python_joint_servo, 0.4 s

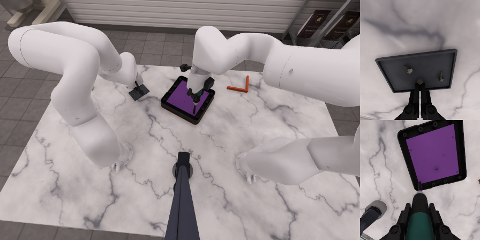R joints 30 -18 17 132 6 65 -4, 312 -41 241, -1 1 -100, 74 -67 -1, 34. L joints 43 14 -39 147 -1 13 -137, 484 334 31, 18 14 -97, -61 79 0, 3. Camera -98 5 787, 44 4 -90, 8 -100 0
right.servo_j([0.528, -0.311, 0.292, 2.306, 0.103, 1.138, -0.072])
right.gripper.move(0.034)
left.servo_j([0.748, 0.236, -0.688, 2.567, -0.020, 0.226, -2.384])
left.gripper.move(0.003)

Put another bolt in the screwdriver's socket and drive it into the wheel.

right.servo_j([0.528, -0.312, 0.292, 2.313, 0.103, 1.131, -0.074])
right.gripper.move(0.000)
left.gripper.move(0.000)
